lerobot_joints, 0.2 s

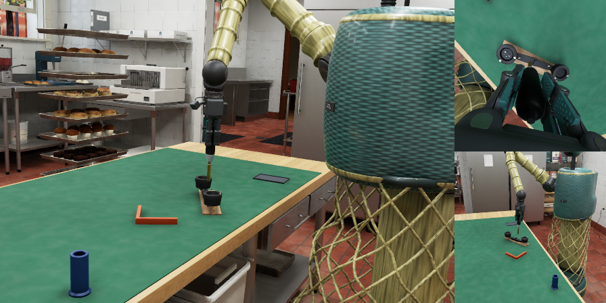R joints 147 38 12 137 -82 -44 62, 499 -302 250, 0 -11 -99, 7 -99 10, 32. Torso joints 734. Base. Camera 775 1249 523, -21 -96 -20, -98 20 5
{"j1.pos": 146.5, "j2.pos": 37.8, "j3.pos": 11.9, "j4.pos": 137.1, "j5.pos": -81.8, "j6.pos": -44.5, "j7.pos": 62.1, "grip.pos": 29, "t1.pos": 734.4, "forward.pos": 0.0, "left.pos": 0.0, "turn_left.pos": 0.0}

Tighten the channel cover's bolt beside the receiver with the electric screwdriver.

{"j1.pos": 145.2, "j2.pos": 40.5, "j3.pos": 12.7, "j4.pos": 136.6, "j5.pos": -80.3, "j6.pos": -42.1, "j7.pos": 60.3, "grip.pos": 20, "t1.pos": 732.8, "forward.pos": 0.0, "left.pos": 0.0, "turn_left.pos": 0.0}
